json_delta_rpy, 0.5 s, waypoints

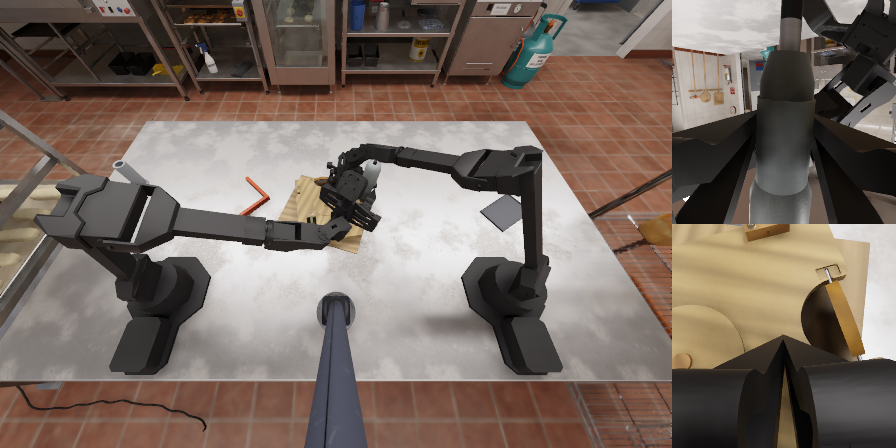R 401 29 809, 4 58 -82, 100 -7 0, 0. L 268 -79 968, 81 -55 -22, 58 81 9, 29. Head 0 60. Camera -93 0 1412, 50 0 -87, 0 -100 0

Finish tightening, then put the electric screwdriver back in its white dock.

{"right": {"position": {"x": 0.1, "y": -0.2, "z": 0.0}, "rotation": {"roll": -0.1, "pitch": 0.0, "yaw": 0.1}}, "left": {"position": {"x": -0.8, "y": -0.6, "z": 3.1}, "rotation": {"roll": -0.3, "pitch": 0.2, "yaw": -0.3}, "grip": 0.29}}
